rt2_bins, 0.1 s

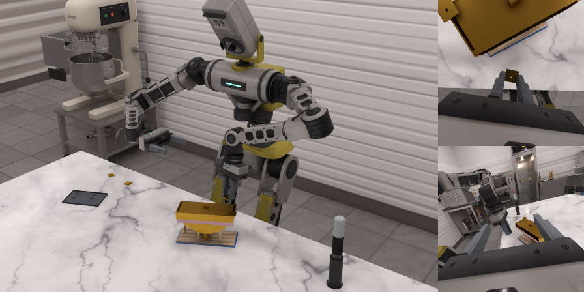R 410 -34 261, 0 100 0, 100 0 0, 92. L 359 167 115, 18 -3 -98, -16 -99 0, 25. Base. Camera 1642 1181 1031, -71 -58 -41, -63 78 -2

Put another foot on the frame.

0 128 128 128 128 128 128 41 131 132 137 129 129 142 255 128 128 128
